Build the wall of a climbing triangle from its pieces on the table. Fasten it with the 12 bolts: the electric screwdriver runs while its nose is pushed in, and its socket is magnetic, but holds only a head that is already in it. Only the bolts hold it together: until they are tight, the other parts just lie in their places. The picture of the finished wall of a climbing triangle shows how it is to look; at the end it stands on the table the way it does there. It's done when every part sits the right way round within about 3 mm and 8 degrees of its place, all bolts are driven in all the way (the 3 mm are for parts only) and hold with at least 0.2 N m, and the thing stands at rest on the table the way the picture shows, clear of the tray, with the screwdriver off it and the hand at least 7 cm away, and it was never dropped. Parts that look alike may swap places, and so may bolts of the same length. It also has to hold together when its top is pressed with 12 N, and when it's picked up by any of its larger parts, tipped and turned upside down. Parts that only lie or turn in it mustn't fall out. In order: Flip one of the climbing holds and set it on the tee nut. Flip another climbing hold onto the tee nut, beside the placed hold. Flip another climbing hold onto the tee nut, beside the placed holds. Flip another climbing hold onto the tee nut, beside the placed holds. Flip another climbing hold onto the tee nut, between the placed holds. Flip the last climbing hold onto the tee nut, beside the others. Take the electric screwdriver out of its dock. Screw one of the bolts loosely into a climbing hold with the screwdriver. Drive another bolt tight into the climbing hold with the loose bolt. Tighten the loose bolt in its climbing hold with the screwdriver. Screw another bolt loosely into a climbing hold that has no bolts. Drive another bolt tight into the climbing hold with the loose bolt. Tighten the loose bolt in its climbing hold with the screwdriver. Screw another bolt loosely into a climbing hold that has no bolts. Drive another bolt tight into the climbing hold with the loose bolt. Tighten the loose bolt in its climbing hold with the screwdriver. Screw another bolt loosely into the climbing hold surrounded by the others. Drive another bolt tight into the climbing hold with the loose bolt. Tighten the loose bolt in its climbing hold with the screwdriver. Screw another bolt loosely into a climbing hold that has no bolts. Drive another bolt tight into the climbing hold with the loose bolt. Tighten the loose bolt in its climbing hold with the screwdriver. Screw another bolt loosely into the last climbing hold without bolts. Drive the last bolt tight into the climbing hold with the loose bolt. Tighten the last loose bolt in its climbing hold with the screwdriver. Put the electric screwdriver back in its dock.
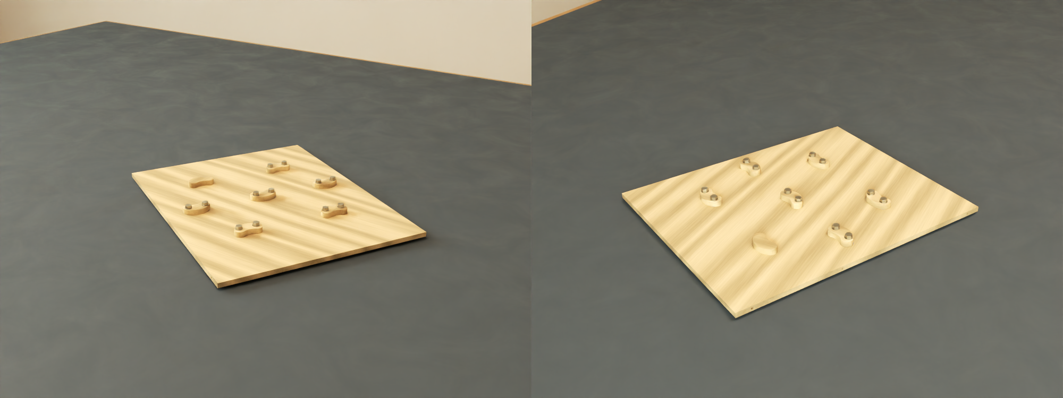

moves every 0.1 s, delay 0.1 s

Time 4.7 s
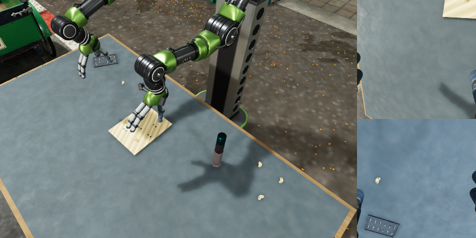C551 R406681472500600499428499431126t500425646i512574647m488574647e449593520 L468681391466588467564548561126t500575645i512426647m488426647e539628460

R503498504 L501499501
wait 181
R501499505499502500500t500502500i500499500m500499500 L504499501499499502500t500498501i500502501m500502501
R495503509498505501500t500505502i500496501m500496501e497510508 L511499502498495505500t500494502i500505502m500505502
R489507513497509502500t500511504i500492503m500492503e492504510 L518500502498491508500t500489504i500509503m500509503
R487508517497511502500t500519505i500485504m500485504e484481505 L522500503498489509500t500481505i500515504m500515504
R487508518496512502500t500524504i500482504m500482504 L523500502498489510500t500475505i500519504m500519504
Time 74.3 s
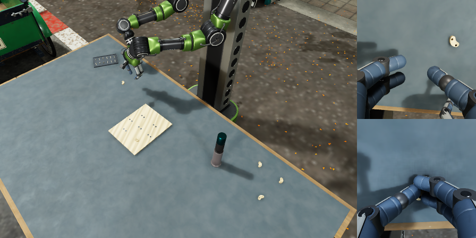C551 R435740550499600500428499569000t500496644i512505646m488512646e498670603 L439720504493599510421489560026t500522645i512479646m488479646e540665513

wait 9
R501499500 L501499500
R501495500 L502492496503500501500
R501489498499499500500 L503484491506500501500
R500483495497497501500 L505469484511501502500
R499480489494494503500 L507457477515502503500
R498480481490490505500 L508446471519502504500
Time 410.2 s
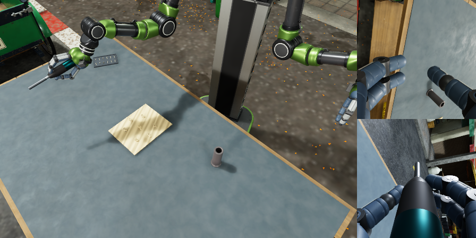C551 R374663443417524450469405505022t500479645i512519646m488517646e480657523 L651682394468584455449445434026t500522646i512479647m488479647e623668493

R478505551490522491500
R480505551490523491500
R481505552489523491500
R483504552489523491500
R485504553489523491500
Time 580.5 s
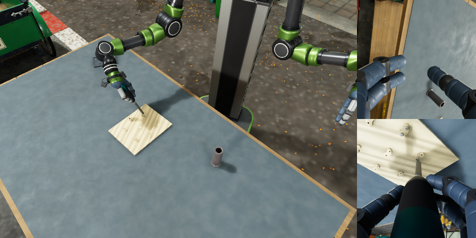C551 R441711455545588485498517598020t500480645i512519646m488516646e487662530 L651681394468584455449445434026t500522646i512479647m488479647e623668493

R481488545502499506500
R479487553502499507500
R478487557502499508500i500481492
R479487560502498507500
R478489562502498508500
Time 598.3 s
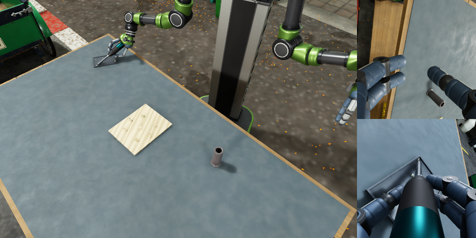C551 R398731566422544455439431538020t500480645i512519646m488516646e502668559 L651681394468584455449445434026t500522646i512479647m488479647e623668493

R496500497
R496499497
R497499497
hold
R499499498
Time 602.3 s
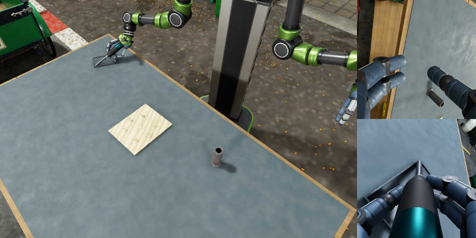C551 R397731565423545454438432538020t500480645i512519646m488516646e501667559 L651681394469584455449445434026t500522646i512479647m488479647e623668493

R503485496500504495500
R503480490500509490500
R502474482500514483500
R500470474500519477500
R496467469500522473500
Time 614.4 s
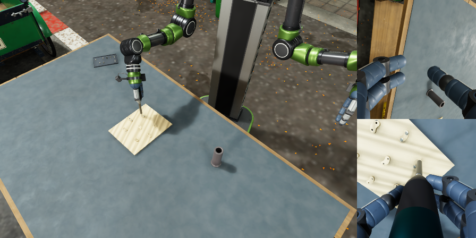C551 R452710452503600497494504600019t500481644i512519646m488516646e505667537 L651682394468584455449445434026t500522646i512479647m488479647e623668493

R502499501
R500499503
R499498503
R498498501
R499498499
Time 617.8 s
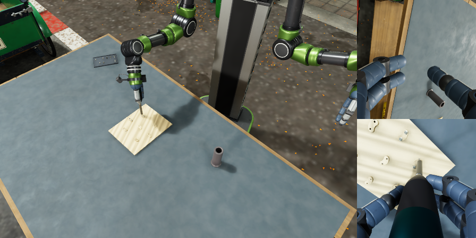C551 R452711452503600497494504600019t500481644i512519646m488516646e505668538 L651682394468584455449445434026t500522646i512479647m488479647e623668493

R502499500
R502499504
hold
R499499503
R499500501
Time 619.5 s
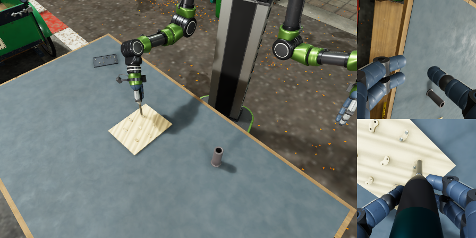C551 R452711452502600496494504600019t500481644i512519646m488516646e505668538 L651682394468584455449445434026t500522646i512479647m488479647e623668493

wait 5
R500500501
R500501501
R500503501
R500505502
R500506502
R500506502
hold
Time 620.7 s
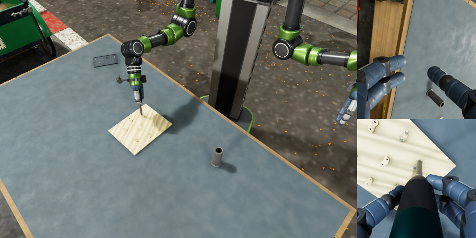C551 R452712452502600496494504600019t500481644i512519646m488516646e505668538 L651682394468584455449445434026t500522646i512479647m488479647e623668493

hold
hold
R500504501
hold
hold
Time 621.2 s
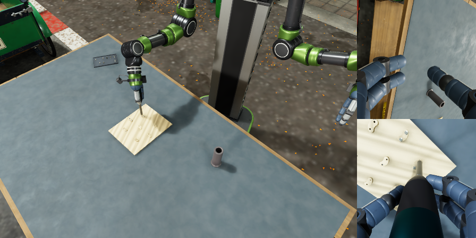C551 R452712452502600496494504600019t500481644i512519646m488516646e505668538 L651682394468584455449445434026t500522646i512479647m488479647e623668493

hold
hold
hold
R500504502
hold
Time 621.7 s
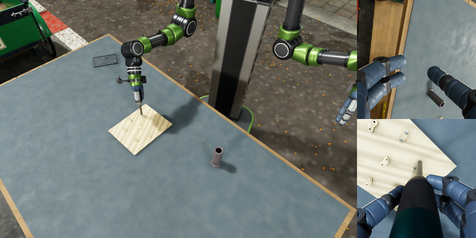C551 R452713452502600496494504600019t500481644i512519646m488516646e505668537 L651682394468584455449445434026t500522646i512479647m488479647e623668493

hold
hold
hold
R500502501
R500500501
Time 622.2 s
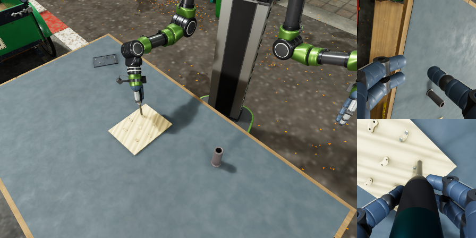C551 R452713452502600496494504600019t500481644i512519646m488516646e505668537 L651682394468584455449445434026t500522646i512479647m488479647e623668493

R500498501
hold
hold
hold
hold
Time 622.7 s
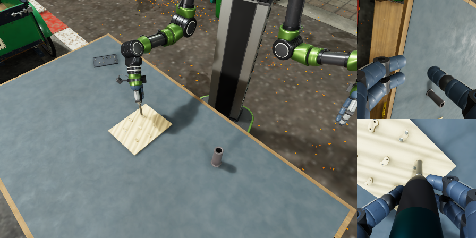C551 R452712452502600497494504600019t500481644i512519646m488516646e505668537 L651682394468584455449445434026t500522646i512479647m488479647e623668493

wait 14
R500502501t500511496i500489496m500492497
Rt500501500i500499500m500499500
Rt500499500i500501500m500501500
Rt500497500i500502500m500503500
Rt500497500i500503500m500504500
Rt500493500i500507500m500510500
Rt500493500i500508500m500511500
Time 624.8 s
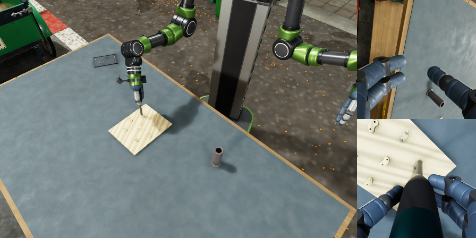C551 R452712452502600497494504600027t500477645i512522646m488520646e505668537 L651682394468584455449445434026t500522646i512479647m488479647e623668493

Ri500505500m500507500
hold
hold
R500501502501500501500t500499501
R498501503502500503500
R498501504503500504500
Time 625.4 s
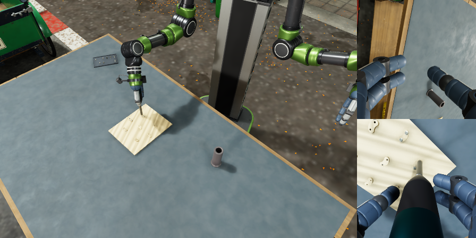C551 R452712452502600497494503600041t500470645i512528646m488528646e505668537 L651682394468584455449445434026t500522646i512479647m488479647e623668493

hold
R499501503
hold
hold
Rt500504500i500498501m500497501
Rt500505500i500496501m500496501
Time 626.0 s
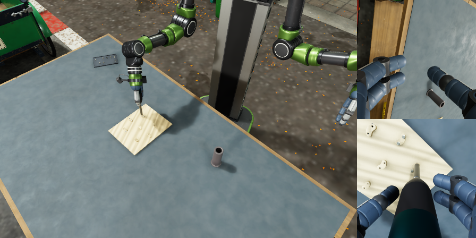C551 R451712453499600499494501600041t500470646i512528646m488528646e505668537 L651682394468584455449445434026t500522646i512479647m488479647e623668493

Rt500505500m500495500
Rt500505500i500495500m500494500
Rt500505500i500494500m500494500
Rt500501500i500494500m500494500
Ri500494500m500494500
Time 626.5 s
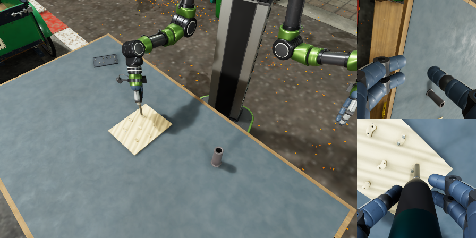C551 R451712452499600499494501600028t500476646i512522647m488521647e505668537 L651682394468584455449445434026t500522646i512479647m488479647e623668493

Ri500494500m500499500
Rt500502499i500499499m500498499
Rt500511496i500494497m500492497
Rt500519493i500487495m500485495
Rt500525490i500482493m500481493
hold
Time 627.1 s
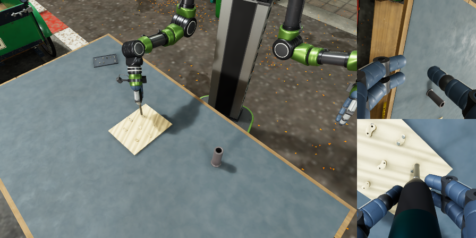C551 R451712452499600499494501600023t500478645i512518646m488518647e505668537 L651682394468584455449445434026t500522646i512479647m488479647e623668493

R500504501m500482493
R500507501
R500508501
hold
hold
R499505502
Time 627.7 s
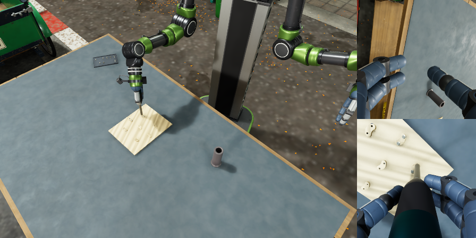C551 R451713452499600499494501600022t500478645i512518646m488518647e505668537 L652682394468584455449445434026t500522646i512479647m488479647e623668493

hold
R499505502
hold
hold
R500506502
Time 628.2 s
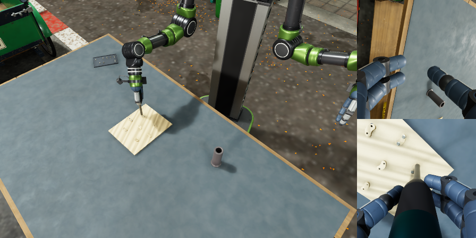C551 R451714452499600499494501600022t500478645i512518646m488518647e505668537 L652682394468584455449445434026t500522646i512479647m488479647e623668493

hold
hold
R500506502
hold
Rt500522491
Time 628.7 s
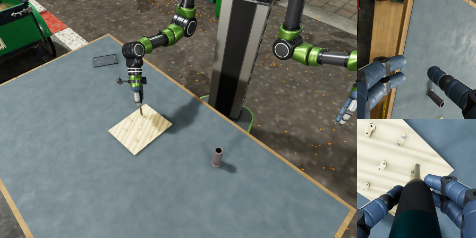C551 R451714452499600499494501600022t500478645i512518646m488518647e505668537 L652682394468584455449445434026t500522646i512479647m488479647e623668493

R500507502
hold
hold
R500507502
hold
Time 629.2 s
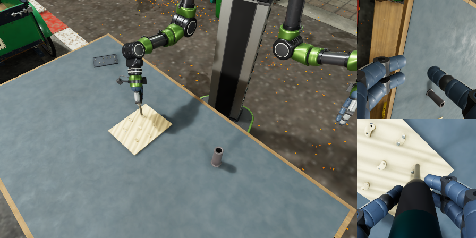C551 R451714452499600499494501600022t500478645i512518646m488518647e505668537 L652682394468584455449445434026t500522646i512479647m488479647e623668493

hold
hold
Ri500482493
hold
hold
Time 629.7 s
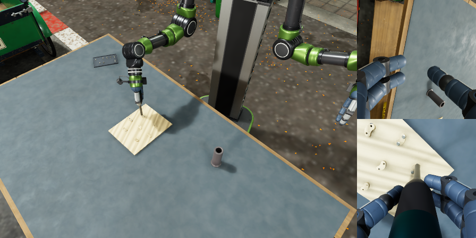C551 R451714452499600499494501600022t500478645i512518646m488518647e505668537 L652682394468584455449445434026t500522646i512479647m488479647e623668493

hold
Ri500483493m500482492
hold
hold
hold
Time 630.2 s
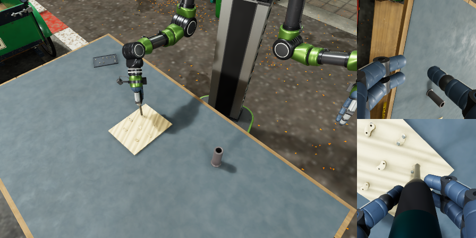C551 R451714452499600499494501600022t500478645i512517646m488517646e505668537 L652682394468584455449445434026t500522646i512479647m488479647e623668493

hold
hold
hold
hold
hold
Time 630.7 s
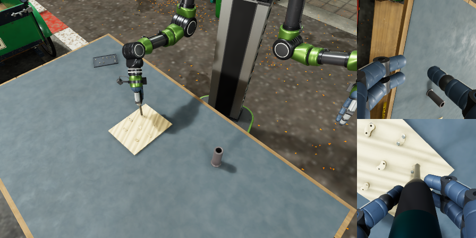C551 R451714452499600499494501600022t500478645i512517646m488517646e505668537 L652682394468584455449445434026t500522646i512479647m488479647e623668493

hold
hold
hold
hold
hold
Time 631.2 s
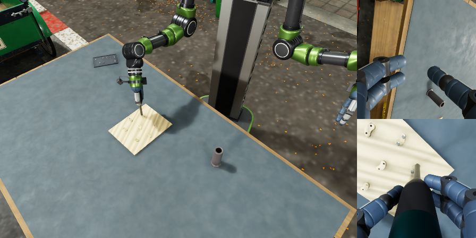C551 R451714452499600499494501600022t500478645i512517646m488517646e505668537 L652682394468584455449445434026t500522646i512479647m488479647e623668493

hold
hold
hold
hold
hold
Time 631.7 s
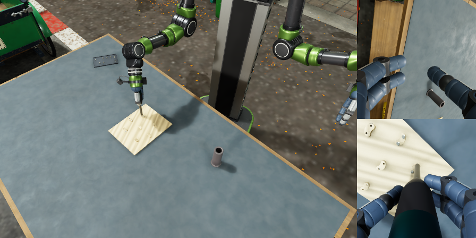C551 R451714452499600499494501600022t500478645i512517646m488517646e505668537 L652682394468584455449445434026t500522646i512479647m488479647e623668493

hold
hold
hold
hold
hold
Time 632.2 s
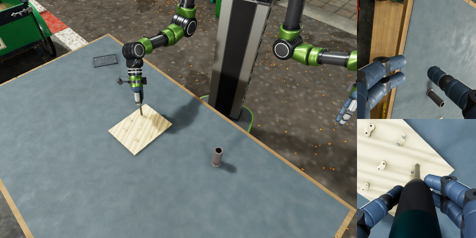C551 R451714452499600499494501600022t500478645i512517646m488517646e505668537 L652682394468584455449445434026t500522646i512479647m488479647e623668493

hold
R499505502
R500502501501500500500
R501500497505500501500
R503500488513500503500
